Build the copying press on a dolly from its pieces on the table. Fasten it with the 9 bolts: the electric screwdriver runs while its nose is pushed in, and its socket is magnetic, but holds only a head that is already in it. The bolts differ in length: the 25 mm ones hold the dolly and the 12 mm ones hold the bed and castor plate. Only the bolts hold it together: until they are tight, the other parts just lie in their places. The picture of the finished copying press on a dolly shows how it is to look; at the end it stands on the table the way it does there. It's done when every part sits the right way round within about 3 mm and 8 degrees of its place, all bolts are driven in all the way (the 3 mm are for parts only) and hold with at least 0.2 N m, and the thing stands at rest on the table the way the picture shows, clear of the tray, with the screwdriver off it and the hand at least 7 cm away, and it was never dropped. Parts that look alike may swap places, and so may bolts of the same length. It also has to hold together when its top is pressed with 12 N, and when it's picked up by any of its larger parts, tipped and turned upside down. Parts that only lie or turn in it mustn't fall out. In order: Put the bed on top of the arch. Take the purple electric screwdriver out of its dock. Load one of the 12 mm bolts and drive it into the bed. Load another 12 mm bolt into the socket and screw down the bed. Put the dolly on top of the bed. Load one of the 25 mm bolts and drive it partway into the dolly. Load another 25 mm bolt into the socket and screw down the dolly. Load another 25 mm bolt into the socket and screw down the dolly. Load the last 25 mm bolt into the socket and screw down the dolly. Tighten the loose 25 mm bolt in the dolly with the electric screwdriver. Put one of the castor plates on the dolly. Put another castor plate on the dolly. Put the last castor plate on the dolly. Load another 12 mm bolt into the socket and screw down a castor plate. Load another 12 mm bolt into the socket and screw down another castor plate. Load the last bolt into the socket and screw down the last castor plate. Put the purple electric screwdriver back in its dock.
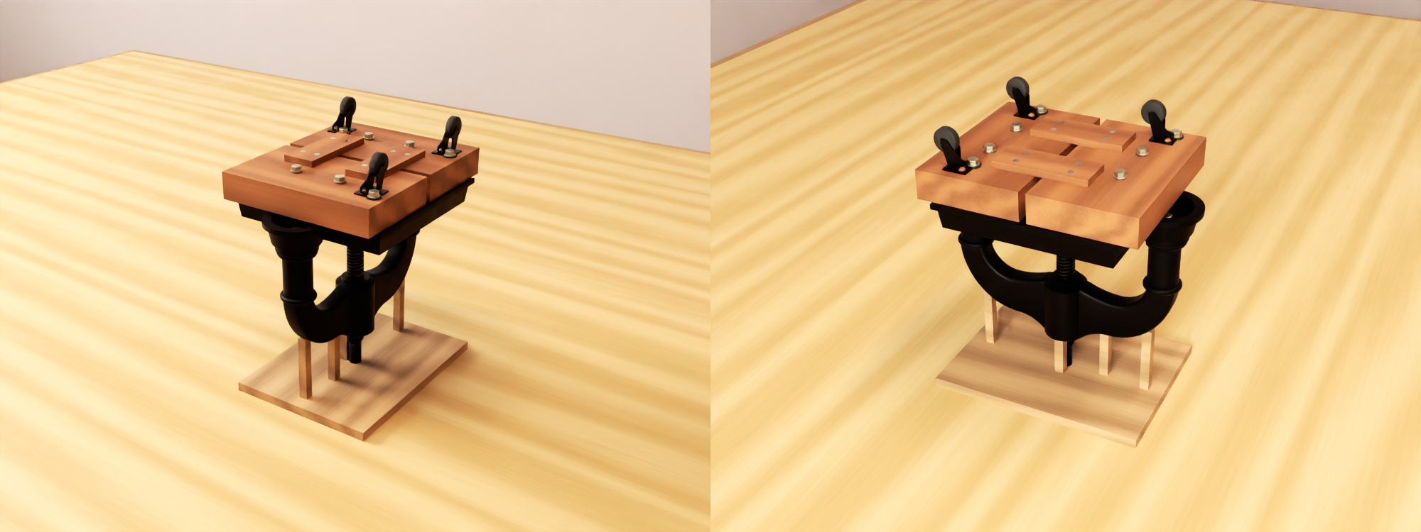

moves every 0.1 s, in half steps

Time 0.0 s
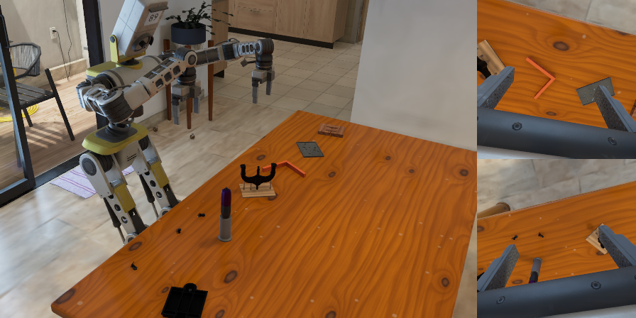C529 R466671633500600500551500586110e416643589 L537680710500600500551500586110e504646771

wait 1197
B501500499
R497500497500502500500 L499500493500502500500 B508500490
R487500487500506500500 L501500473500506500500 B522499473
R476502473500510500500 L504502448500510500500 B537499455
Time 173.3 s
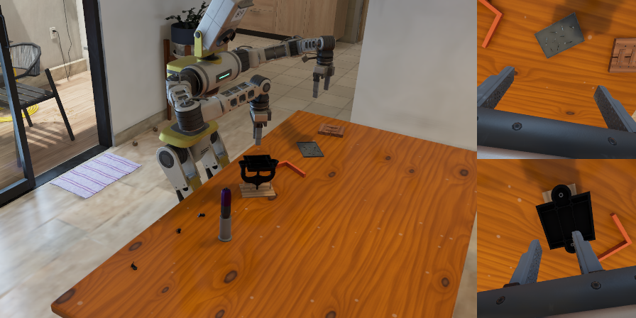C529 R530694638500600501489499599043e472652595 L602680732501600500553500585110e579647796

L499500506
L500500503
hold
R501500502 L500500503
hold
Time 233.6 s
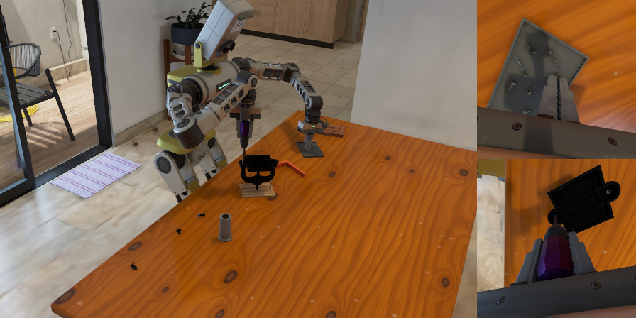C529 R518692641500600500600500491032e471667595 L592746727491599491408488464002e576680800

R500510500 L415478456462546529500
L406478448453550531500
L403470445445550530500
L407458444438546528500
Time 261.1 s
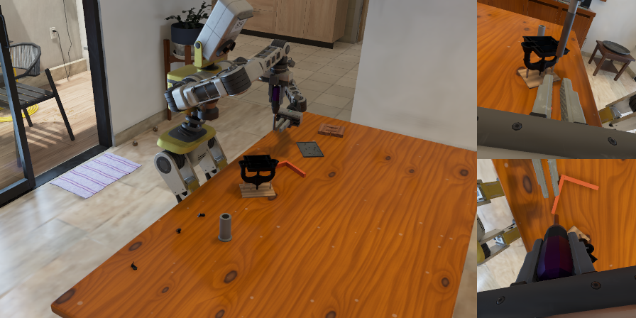C529 R549674684500600501587500451032e508633627 L556708696449521416414497551012e566687811

R492508411500514500500 L563528536528490506500
R493512400500516500500 L577538537538488508500
R493516397500518500500 L587546540545484510540
R493518397498518501500 L591550544547480510540
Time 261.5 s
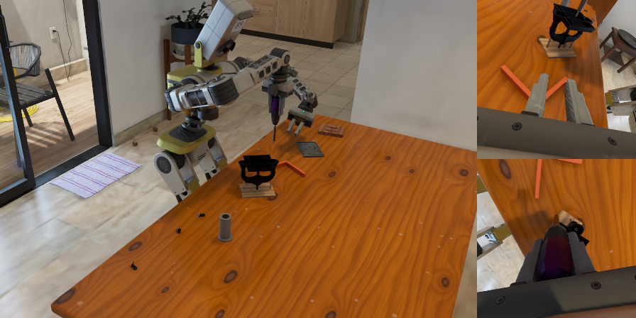C529 R547678662501600501580500440032e498637614 L573717704456542420410478538039e566682813

R491520401498516501500 L589552548547478510540
R492522418500514500500e454518463 L587550552547476510540
R494524440500512500500 L584548555546472509540
R498520466 L584542561545470507519
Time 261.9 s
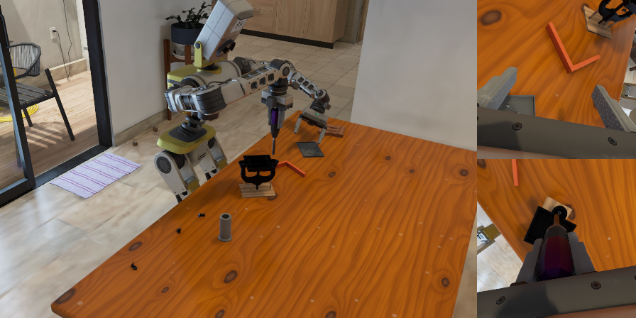C529 R546683646500600500574500433032e488642606 L592728716467565431408463510110e568680811

R499516486 L583538569544470506500
L579534574541468505500
R500500500 L576532577541464505500
L573524580539462504500
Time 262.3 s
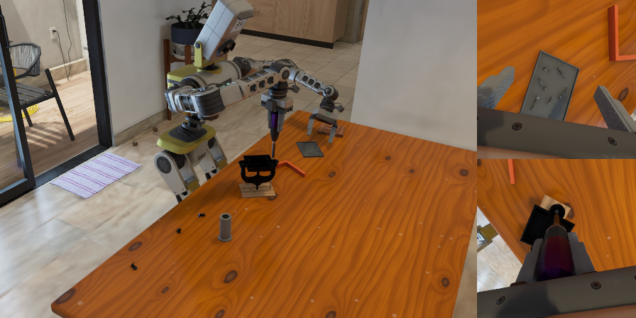C529 R546685645500600500574500433032e487643605 L609735732479582447412461474110e569678810

L573518582537462504500
L570516588537460504500
L567514590535460502500
L564508593534458500500
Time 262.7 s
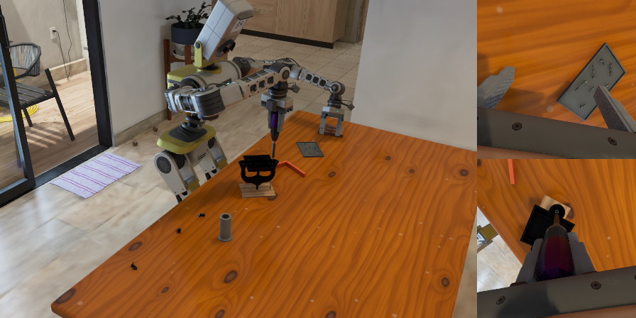C529 R546685645500600500574500433032e487643605 L624738752490593466426470440110e570676810

L560504595534456500500
L556500596533454499500
L550498599532454497500e505486496
L544496594529458497500
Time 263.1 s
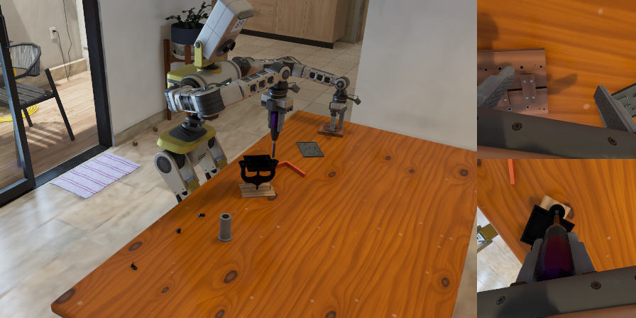C529 R546685645500600500574500433032e488643605 L636738773498599487451488413110e571675809

R500500500500502500500 L535494580524464498500
R500500500 L523496559519472498500
L515496540513482497500
L508500522507492499500
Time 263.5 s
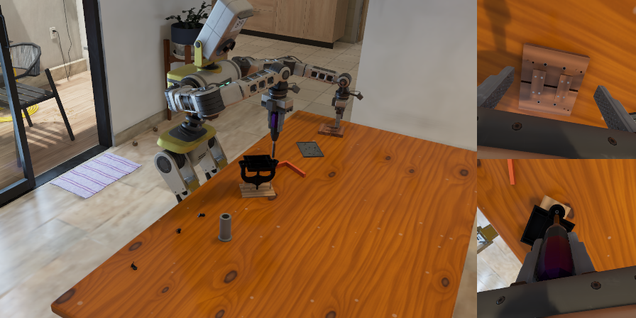C529 R546685645500600500574500432032e488643604 L640737785501600499468499405110e572674807

hold
L500500500
L499500498500500500500
L500500500
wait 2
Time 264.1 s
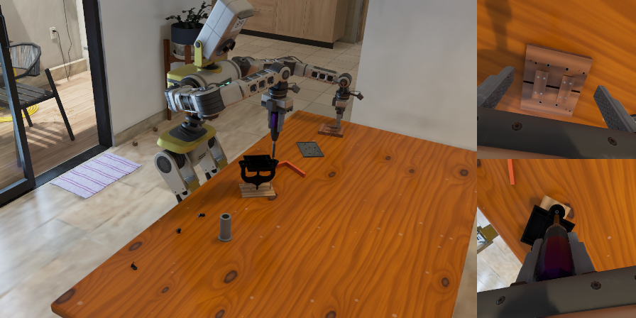C529 R546685645500600500574500432032e488643604 L641737785500600500469500405110e572674807

hold
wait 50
R501502502 L500504500
R504508502 L498516501
R504512502 L498530501
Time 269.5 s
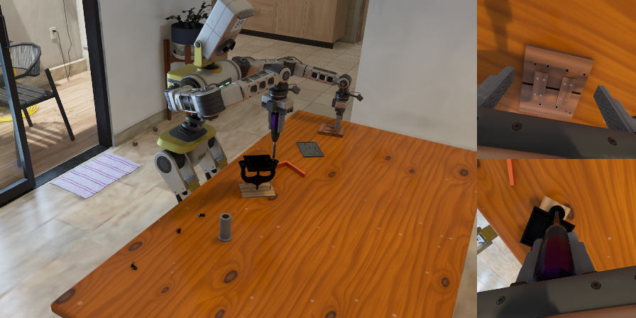C529 R547686645500600500574500432032e488643605 L641740785500600500469500405110e572674807

R503512500 L497540503
R500512500 L498540501
R500508500 L498534501
R500504500 L500526500
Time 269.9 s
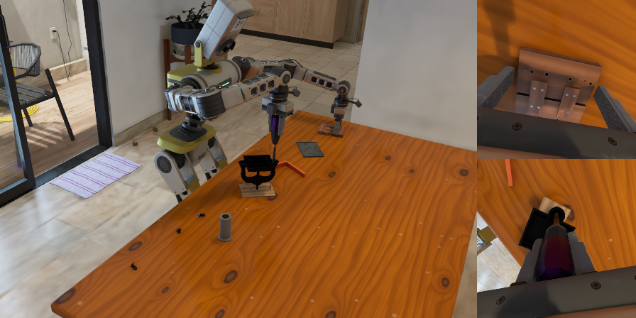C529 R547689645500600500574500432032e488645604 L640748785500600500469500405110e572677806

R500502500 L500518500
R500502500 L500512500500500500460
L500506500500500500460
L500500500500500500460
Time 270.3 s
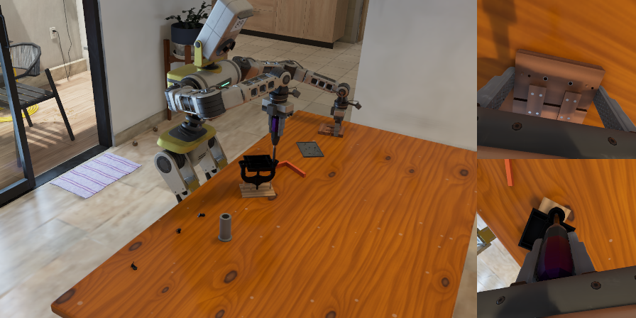C529 R547689645500600500574500432032e488645604 L640750785500600499469499405103e573678805

L500500500500500500490
L500500500500500500490
L500500500500500500490
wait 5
Re512544495 Le497512503
hold
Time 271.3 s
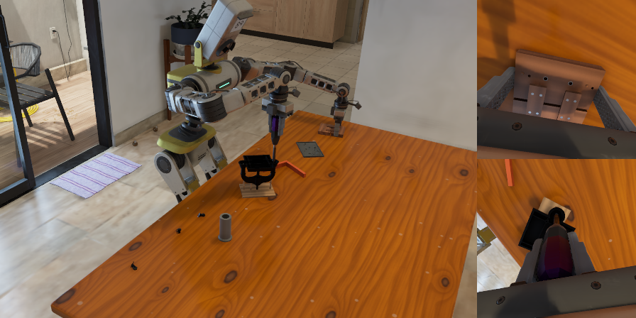C529 R547689645500600500574500433032e489648604 L640750785500600499469499405103e572679805

hold
hold
hold
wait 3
R498502501
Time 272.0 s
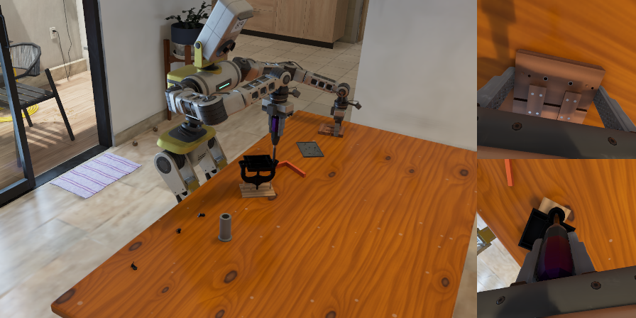C529 R547689645500600500574500432032e490651604 L640750785500600499469499405103e572679805

R500506500
R500506500
R500504500
hold
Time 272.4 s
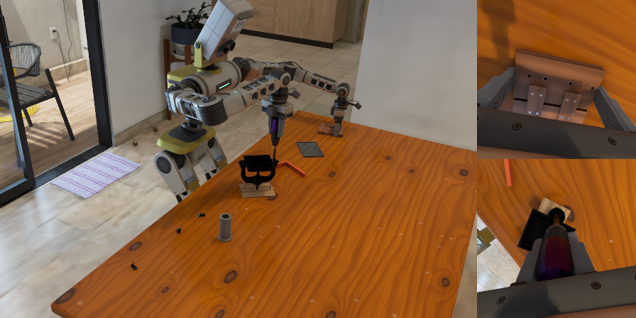C529 R547690645501600500574500432032e490651604 L640750785500600499469499405103e572679805

hold
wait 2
Re502512499
hold
hold
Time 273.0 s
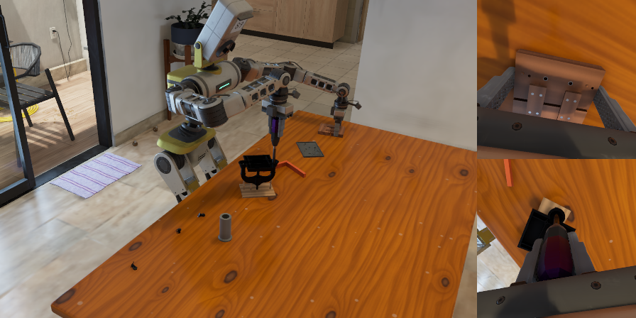C529 R547690645501600500574500432032e490652604 L640750785500600499469499405103e572680805

hold
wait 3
R500506500
R500512500
R500516500
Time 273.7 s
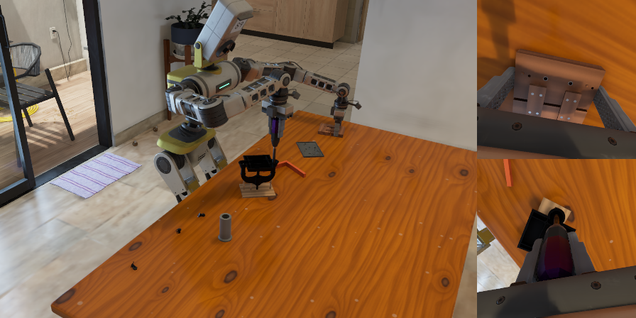C529 R547691645501600500574500432032e490653603 L640750785500600499469499405103e572680805

R500514500
R500512500
hold
hold
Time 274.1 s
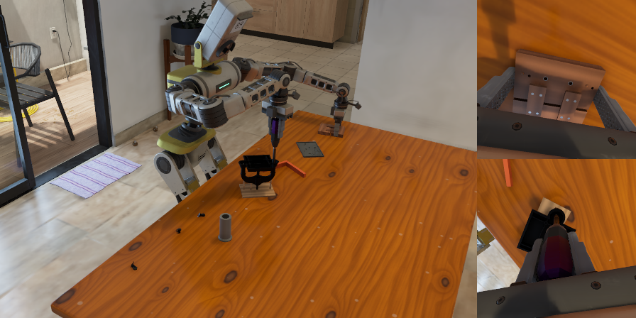C529 R547691645501600500574500432032e490653603 L640750785500600499469499405103e572680805

R499512498
hold
R500512500e502516499
R500512500
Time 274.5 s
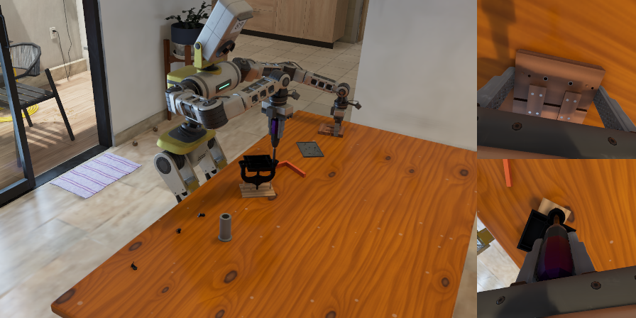C529 R547692645501600500574499432032e490654603 L640750785500600499469499405103e572680805

hold
hold
hold
hold
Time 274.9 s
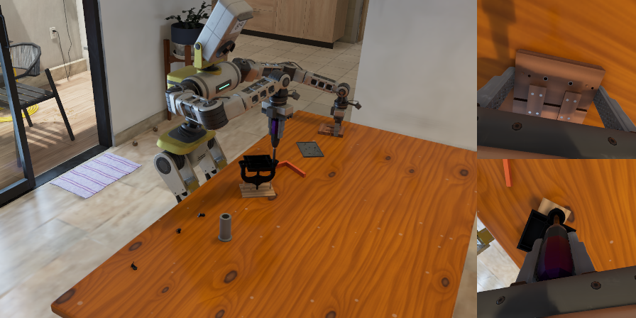C529 R547692645501600500574499432032e490654603 L640750785500600499469499405103e572680806

hold
R500512500
hold
hold
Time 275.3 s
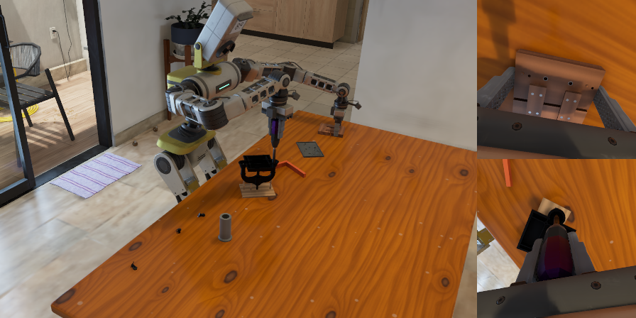C529 R547692645501600500574499432032e490654603 L640750785500600499469499405103e572680806

hold
hold
hold
R499512498
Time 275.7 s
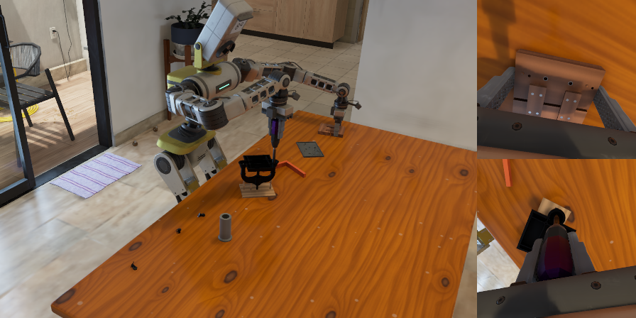C529 R547692645501600500574499432032e490655603 L640750785500600499469499405103e572680806

hold
hold
hold
hold
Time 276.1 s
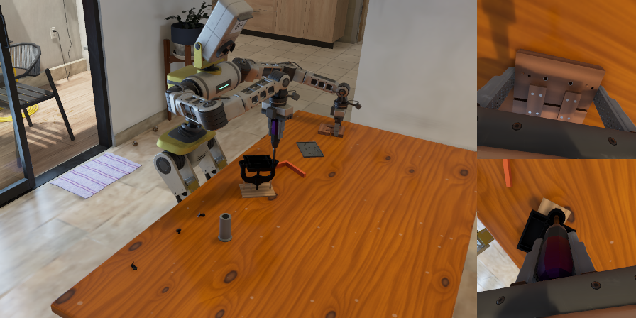C529 R547692645501600500574500432032e490655603 L640750785500600499469499405103e572680806

R500512500
hold
hold
hold
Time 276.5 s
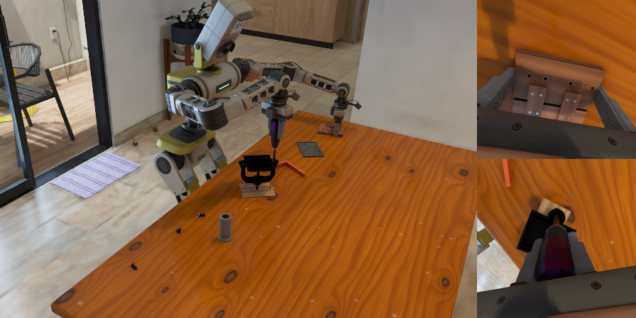C529 R547692645501600500574499432032e490655603 L640750785500600499469499405103e572680806

hold
hold
R500512500
hold
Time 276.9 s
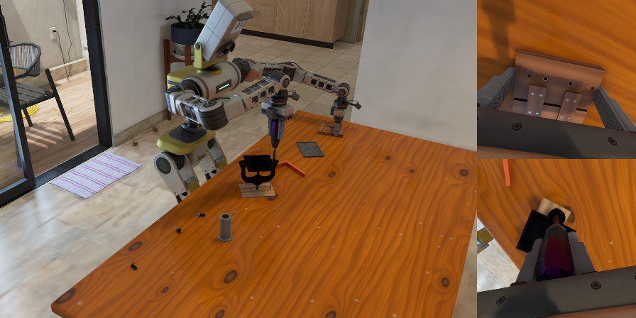C529 R547692645501600500574499433032e490655603 L640750785500600499469499405103e572680806

hold
hold
hold
hold
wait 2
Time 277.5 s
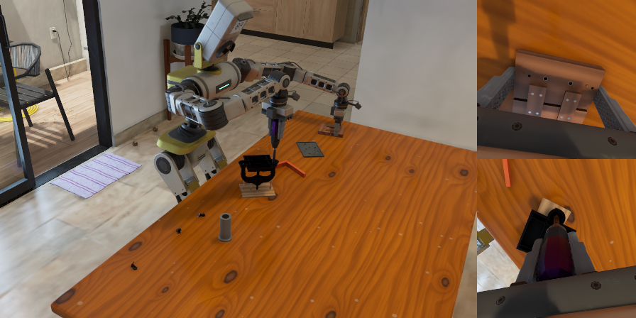C529 R547692645501600500574500432032e490655603 L640750785500600499469499405103e572680806

hold
hold
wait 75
L499496498
R500510500 L499490498
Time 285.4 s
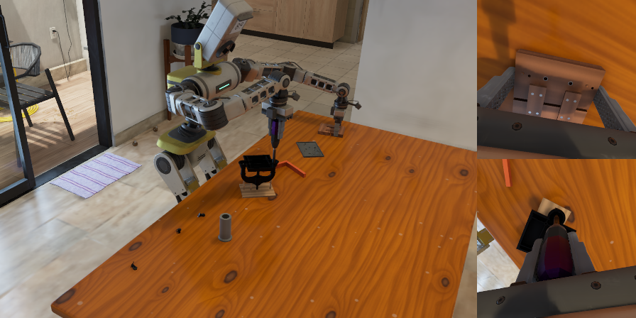C529 R547692645501600500574500432032e490655603 L640749785500600499469499405103e572680806

R500506500 L496480495
R500500500e496490498 L487468485500498500500
R499494498 L477458469500496500500
R497486500e494480499 L465454451500496500500
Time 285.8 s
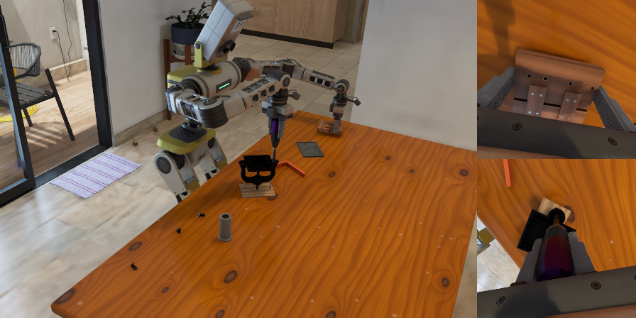C529 R547691645501600500574500432032e490653603 L638743782501600499470500405103e571677808

R497480497 L455458436501494502500
R495470491 L446460425500494500500
R494470477e482476497 L441464419498492501500
R490472456e465468492 L440466415498492501500
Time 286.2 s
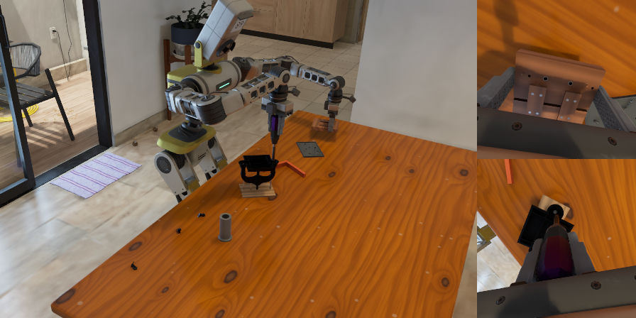C529 R546687643500600500574500432032e488649603 L626735767501600500475500403103e569674811

R486476439 L442470413498492501500
R480482423 L443474415500494503500
R476488411 L443474415500494503500
R471492405 L441474416500492500500
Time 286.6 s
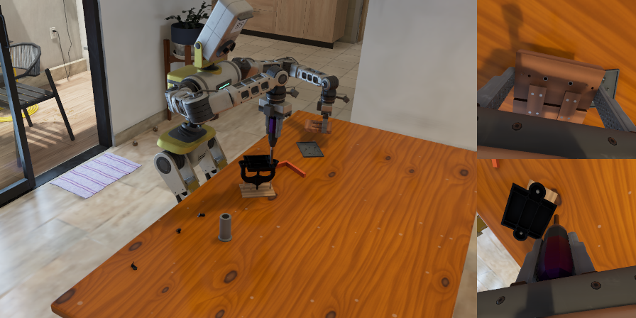C529 R542683627500600500574500432032e478648599 L614729748500600500480500402103e572675807

R470494403e443498485 L441476416500492500500
R470496403e444490489 L440474415500492500500
R472496404 L440476415498492501500
R474496402 L438480416498492501500
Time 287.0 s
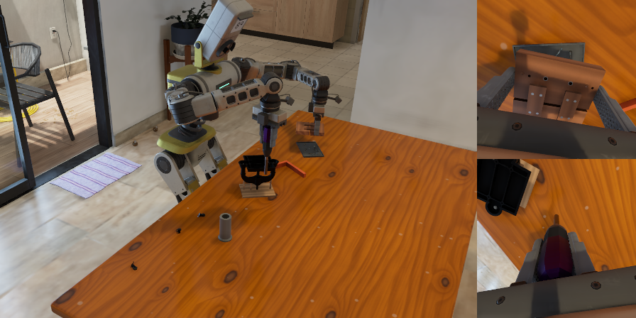C529 R536682605501600500574500432032e467648596 L601723730501600500486500401103e578677798

R475494409 L438480416501492502500
R476492421 L438478416500492500500
R482492437 L437478414498494501500e526500422
R487494459e492496499 L439480413498494501500e524486416
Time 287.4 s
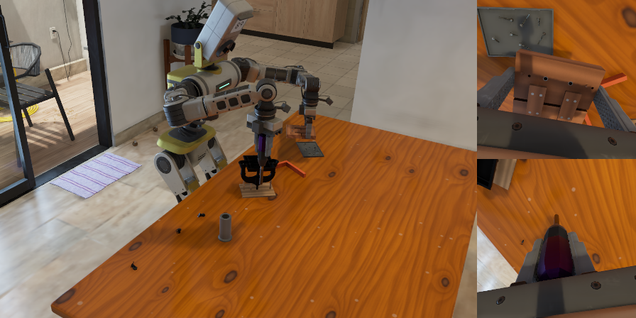C529 R531681588500600500574500432032e463650596 L587719711501600499492500400103e584679782

R492496478 L440480412500492500500e520476411
R496496493 L440478412500492500500e515470408
R499498498 L437480414498492501500e507468408
L436480416498492501500
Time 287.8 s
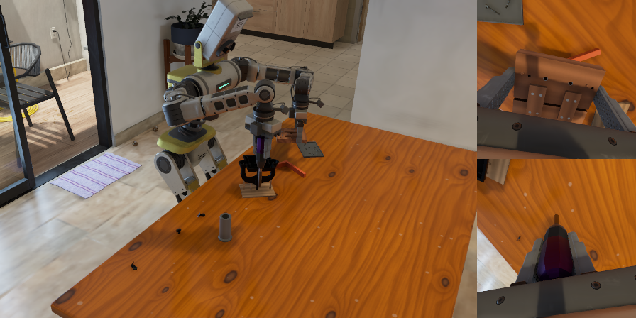C529 R530681585500600500574500432032e462649596 L574714692501600500498500400103e587672762

L434482417498492501500
L437486417500492500500e488470406
Re501502502 L438488416500492500500
L440488415498492501500
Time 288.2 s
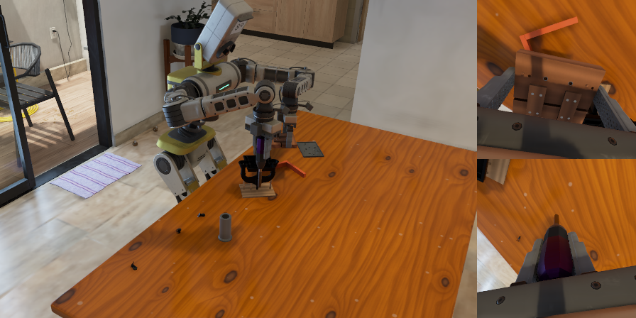C529 R530681585500600500574500432032e462650596 L561711674501600500504500400103e584667741

L440490415498494501500
L440496415499494498500
L441498416499492498500
L446502422497492500500
